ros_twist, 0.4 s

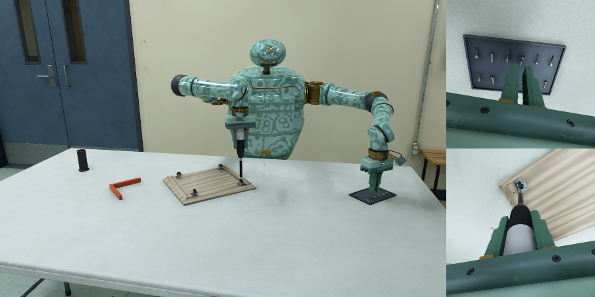R 537 -111 180, 0 1 -100, 26 -97 -1, 31. L 614 387 37, 0 0 -100, 45 -89 0, 8. Base. Camera 1825 -62 578, -95 -9 -30, -9 100 -2

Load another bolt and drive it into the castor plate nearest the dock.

right_twist: {linear: {x: 0.002, y: 0.000, z: -0.012}, angular: {x: 0.00, y: 0.00, z: 0.00}}
right_gripper: {position: 0.000}
left_twist: {linear: {x: 0.000, y: 0.000, z: 0.000}, angular: {x: 0.00, y: 0.00, z: 0.00}}
left_gripper: {position: 0.009}
cmd_vel: {linear: {x: 0.000, y: 0.000}, angular: {z: 0.000}}
